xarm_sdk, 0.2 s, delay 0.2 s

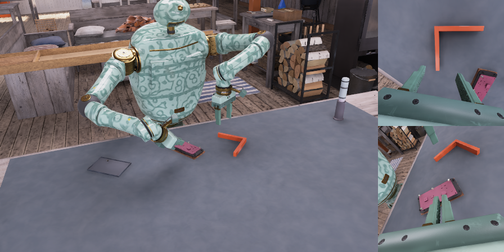R 515 -180 840, -27 74 -62, 96 17 -22, 6. L 485 53 864, -1 0 -100, 34 -94 0, 68. Base. Camera 1531 -666 1503, -78 41 -47, 49 87 -5
right.set_servo_cartesian([515.0, -180.3, 840.2, -160.7, -49.1, 85.0])
right.set_gripper_position(47)
left.set_servo_cartesian([484.8, 52.8, 863.7, -179.8, 0.3, 20.1])
left.set_gripper_position(527)
base.move(0.0, 0.0, 0.0)

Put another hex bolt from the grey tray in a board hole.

right.set_servo_cartesian([515.7, -157.3, 821.6, -171.9, -71.1, 101.5])
right.set_gripper_position(21)
left.set_servo_cartesian([484.9, 52.7, 863.7, -179.8, 0.3, 20.1])
